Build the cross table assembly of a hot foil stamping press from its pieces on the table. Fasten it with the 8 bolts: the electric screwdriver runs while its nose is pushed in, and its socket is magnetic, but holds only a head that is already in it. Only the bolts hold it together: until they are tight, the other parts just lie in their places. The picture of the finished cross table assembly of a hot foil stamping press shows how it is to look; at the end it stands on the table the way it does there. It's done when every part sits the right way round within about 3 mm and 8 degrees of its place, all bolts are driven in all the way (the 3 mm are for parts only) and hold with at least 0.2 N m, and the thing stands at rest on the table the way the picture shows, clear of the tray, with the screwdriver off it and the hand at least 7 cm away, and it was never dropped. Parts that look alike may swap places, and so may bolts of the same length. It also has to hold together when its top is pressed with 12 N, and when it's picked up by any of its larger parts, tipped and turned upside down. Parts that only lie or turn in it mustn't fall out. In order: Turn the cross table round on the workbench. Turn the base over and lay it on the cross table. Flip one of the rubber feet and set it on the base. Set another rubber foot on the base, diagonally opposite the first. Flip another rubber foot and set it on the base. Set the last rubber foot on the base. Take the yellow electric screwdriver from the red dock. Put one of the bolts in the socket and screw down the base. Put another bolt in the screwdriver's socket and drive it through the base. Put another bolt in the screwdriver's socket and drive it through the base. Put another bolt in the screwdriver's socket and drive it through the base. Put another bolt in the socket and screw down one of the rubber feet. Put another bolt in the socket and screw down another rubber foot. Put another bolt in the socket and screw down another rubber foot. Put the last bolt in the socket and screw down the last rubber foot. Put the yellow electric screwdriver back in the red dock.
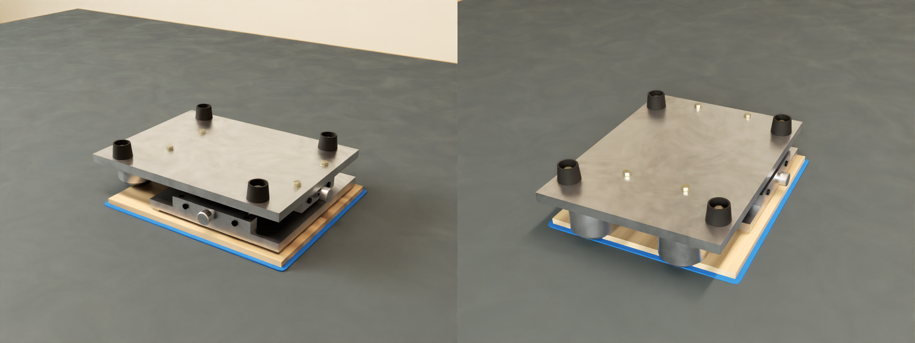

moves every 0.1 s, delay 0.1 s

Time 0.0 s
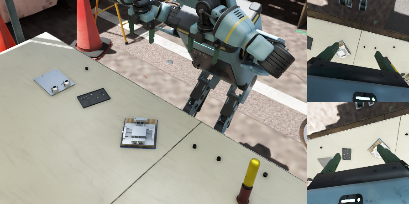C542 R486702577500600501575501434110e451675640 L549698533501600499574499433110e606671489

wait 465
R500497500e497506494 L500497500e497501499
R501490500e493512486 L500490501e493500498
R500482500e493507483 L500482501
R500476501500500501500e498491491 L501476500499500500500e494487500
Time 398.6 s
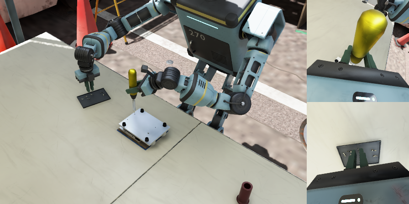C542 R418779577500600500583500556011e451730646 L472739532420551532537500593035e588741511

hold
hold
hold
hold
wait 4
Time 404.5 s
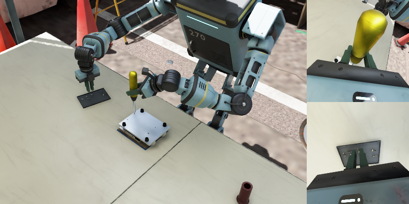C542 R418779577500600500583500556011e451730646 L472741532419550532537500593035e589743512

L500505500
hold
hold
hold
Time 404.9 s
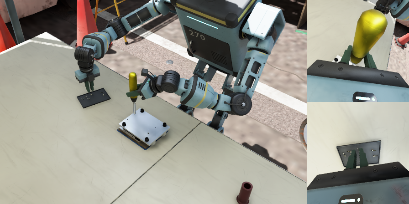C542 R418779577500600500583500556011e451730646 L472743532420551532537500593035e589743512

hold
L500501500
L500503500
L501506500
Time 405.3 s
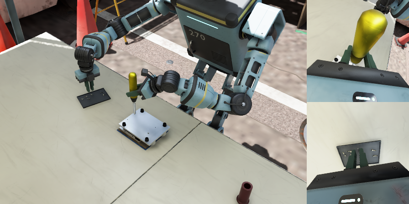C542 R418779577500600500583500556011e451730646 L472743532420551532537500593035e589743512

L500507500
L500506500
hold
L500505500
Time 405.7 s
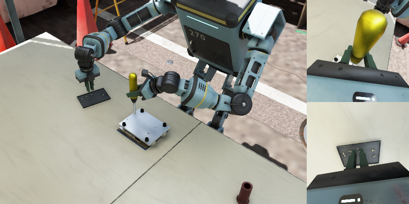C542 R418779577500600500583500556011e451730646 L473744532420551532537501593035e589743512

hold
hold
hold
hold
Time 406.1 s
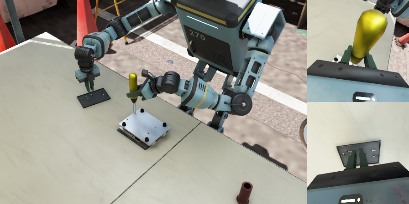C542 R418779577500600500583500556011e451730646 L473744532420551532537501593035e589743512

L500505500
R500502500500500500503
R500506500 L500506500
R500510500500500500495
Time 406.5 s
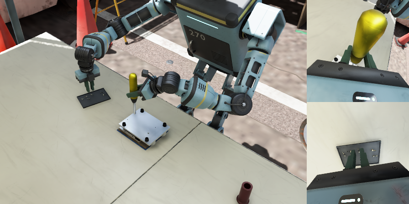C542 R418779577500600500583500556014e451730646 L473744532420551532537501593035e589744512

R500513500500501500500
R499513500
R499511500
R500507500 L500506500
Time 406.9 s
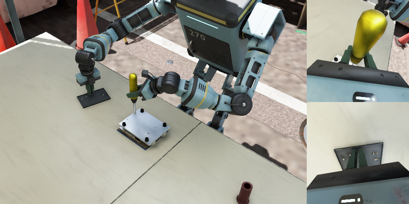C542 R418785577500600500583500556007e452731646 L473744532420551532537501593035e589744512

R500505500
hold
R500502500
R500502500500500500492 L499506500
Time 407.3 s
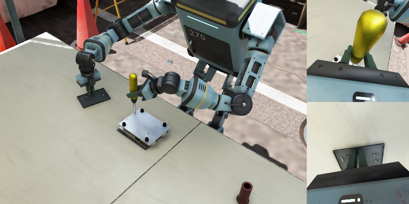C542 R419786577500600500583500556007e453732646 L473745532420551532537501593035e590744513

hold
R500501500
hold
hold
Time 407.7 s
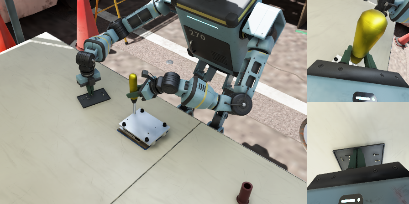C542 R419786577500600500583500556002e453732646 L473745532420551532537500593035e589744513

hold
hold
hold
L500506500
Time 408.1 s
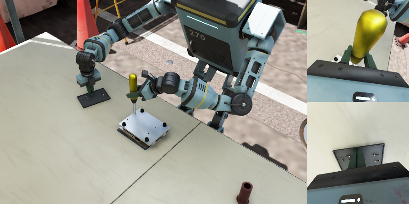C542 R419786577500600500583500556002e453732646 L473745532420551532537500593035e589744513

hold
hold
hold
hold
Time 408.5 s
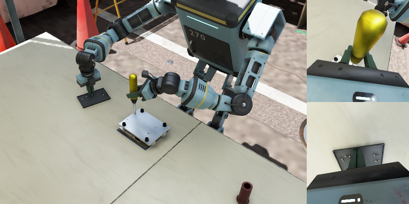C542 R419786577500600500583500556002e453732646 L473745532420551532537501593035e590744513

hold
hold
L500506500
hold
